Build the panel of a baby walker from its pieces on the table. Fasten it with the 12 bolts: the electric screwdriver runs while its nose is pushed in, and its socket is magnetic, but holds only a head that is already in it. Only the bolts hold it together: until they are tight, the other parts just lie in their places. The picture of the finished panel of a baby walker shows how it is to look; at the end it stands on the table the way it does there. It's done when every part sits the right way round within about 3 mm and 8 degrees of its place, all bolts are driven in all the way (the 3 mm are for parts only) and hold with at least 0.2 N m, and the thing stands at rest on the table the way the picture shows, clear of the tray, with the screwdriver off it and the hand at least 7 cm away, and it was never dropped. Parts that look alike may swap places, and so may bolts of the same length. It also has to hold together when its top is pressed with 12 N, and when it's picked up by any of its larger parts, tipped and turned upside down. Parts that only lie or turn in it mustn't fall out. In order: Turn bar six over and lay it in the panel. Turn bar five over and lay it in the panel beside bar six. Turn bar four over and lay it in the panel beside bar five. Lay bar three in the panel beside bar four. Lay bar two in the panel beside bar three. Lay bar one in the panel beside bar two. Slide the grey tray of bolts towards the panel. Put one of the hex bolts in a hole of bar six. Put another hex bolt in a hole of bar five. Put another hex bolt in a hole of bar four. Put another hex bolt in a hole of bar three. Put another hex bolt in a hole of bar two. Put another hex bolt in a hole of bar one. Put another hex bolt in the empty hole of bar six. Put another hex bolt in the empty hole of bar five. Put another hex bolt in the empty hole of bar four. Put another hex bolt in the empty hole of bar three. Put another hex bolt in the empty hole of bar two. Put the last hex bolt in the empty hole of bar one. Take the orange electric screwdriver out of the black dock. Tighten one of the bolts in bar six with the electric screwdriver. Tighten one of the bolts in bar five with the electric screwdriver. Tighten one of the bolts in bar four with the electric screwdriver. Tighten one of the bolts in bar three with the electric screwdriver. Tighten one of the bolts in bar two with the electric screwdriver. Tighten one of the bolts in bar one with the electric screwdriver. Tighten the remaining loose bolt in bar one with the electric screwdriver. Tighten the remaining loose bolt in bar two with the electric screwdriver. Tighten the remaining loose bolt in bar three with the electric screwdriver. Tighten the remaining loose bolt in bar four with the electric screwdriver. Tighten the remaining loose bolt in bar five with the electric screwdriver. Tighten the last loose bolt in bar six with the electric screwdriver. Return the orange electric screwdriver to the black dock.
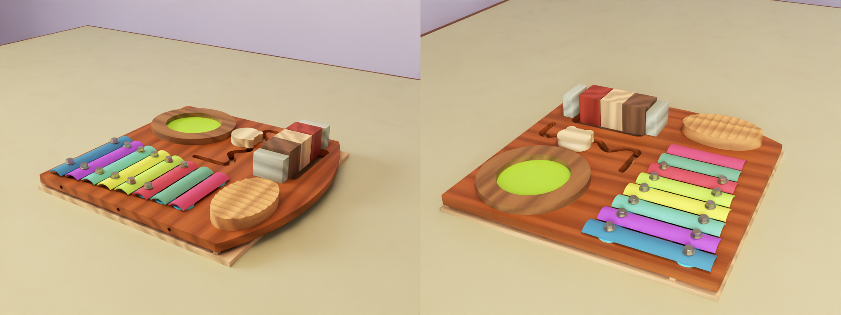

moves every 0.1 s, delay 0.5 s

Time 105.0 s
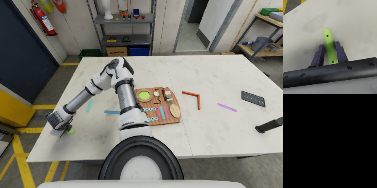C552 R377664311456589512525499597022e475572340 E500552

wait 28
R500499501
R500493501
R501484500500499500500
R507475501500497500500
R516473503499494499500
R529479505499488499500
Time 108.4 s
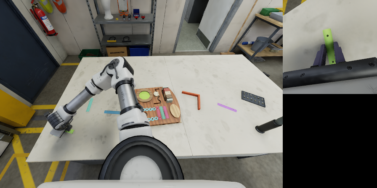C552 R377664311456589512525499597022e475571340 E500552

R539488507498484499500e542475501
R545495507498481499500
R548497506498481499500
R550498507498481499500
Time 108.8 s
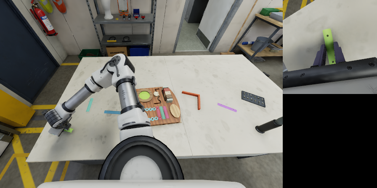C552 R379657311456589511522499598022e480564340 E500552

R550499508498481498500
R548500507498480498500
R547501506498480498500
R548499506498481499500
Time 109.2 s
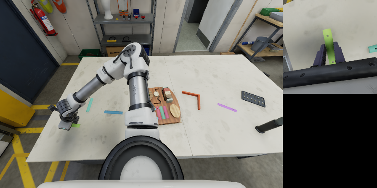C552 R395652314456590498499501600022e499555340 E500552

R550498507499481499500
R551499508499480499500
R551500508498480498500
R551500508498480498500
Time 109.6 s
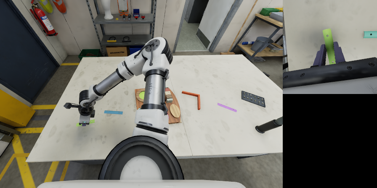C552 R416652316460591485471504596022e519554336 E500552

R551500508499480498500
R551499509499480498500
R551499509498480498500
R551499508498481498500
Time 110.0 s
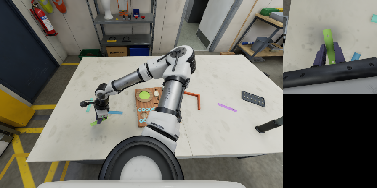C552 R437651319468591473446506584022e539559330 E500552

R551498508499481498500
R550497508499480498500
R548496509499480498500
R548497511498480498500
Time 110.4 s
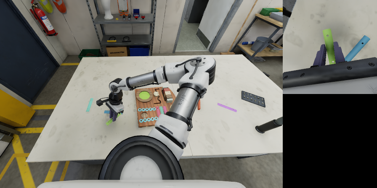C552 R458651323479590463425509566022e552561322 E500552

R549497512499481498500
R551497510499481498500
R552497509499480497500
R551498510499480497500e506490488
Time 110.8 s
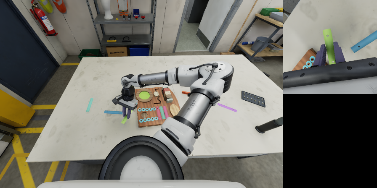C552 R479649326491590457410511542022e560560315 E500552

R547501511499481498500
R538507509499485498500
R527513506499490499500
R514517504500494499500
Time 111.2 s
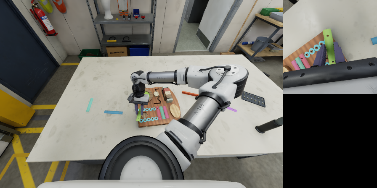C552 R502648330507589454402514512022e565558309 E500552

R506515502
R501508500
hold
hold
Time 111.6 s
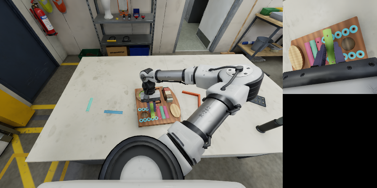C552 R518648333518588455402516492022e567556305 E500552

R500500500
hold
hold
hold
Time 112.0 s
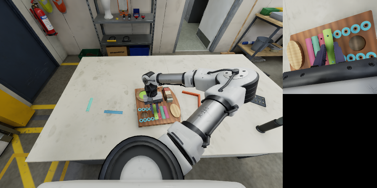C552 R520653334520588456402517488022e567559306 E500552

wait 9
R500501500
R500504500
R500508500499500500500
R501509500
R501507501
R500505501
R499503500
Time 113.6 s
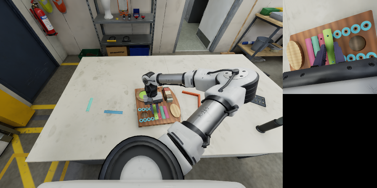C552 R520654334520588456402517489022e567559306 E500552

hold
hold
hold
hold
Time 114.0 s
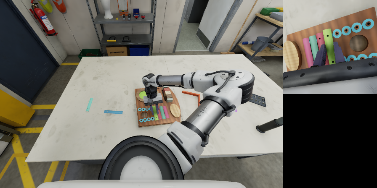C552 R520657334520587455402517489022e566561307 E500552

hold
hold
R501501500500500500515
R501501500500500500503
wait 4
R500500500
hold
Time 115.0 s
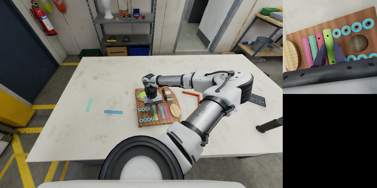C552 R520657334520587456402517488022e566561307 E500552

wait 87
R500496499
R500491499
R500485500
R500480501
R500471500
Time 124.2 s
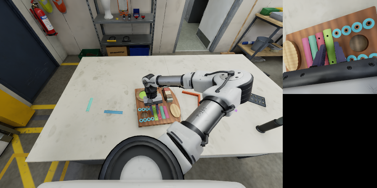C552 R520657334520587456402517488025e566561307 E500552

R499464499
R499463498
R500467498
R500475499
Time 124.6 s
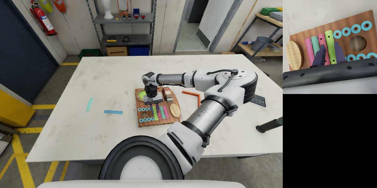C552 R520652334520587456402517488025e567558306 E500552

R500483500e502495495
R501491500
hold
R500500500
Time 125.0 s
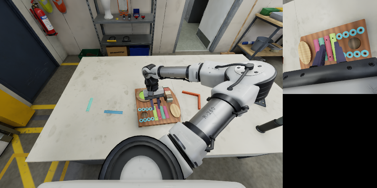C552 R520637333520587456402517488025e567549301 E500552

hold
hold
hold
B500499500
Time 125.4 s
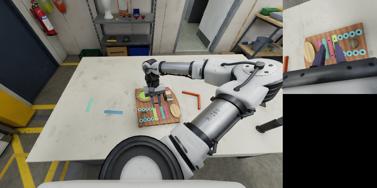C552 R520633333520587456402517489025e568548300 E500552

B500497500
B500495500
B500493500
B500491500
B500488500
B500486500
B500485500
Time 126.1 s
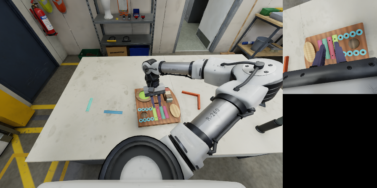C552 R520633333520587455402517488025e567548300 E500552

B500483500
B500481500
B500479500
B500477500
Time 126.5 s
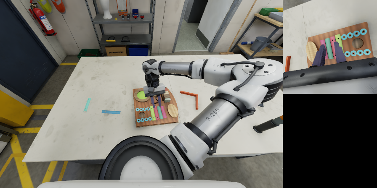C552 R520633333520587455402517488025e567548300 E500552

B499475500
B499474500
B500472500
B500470500
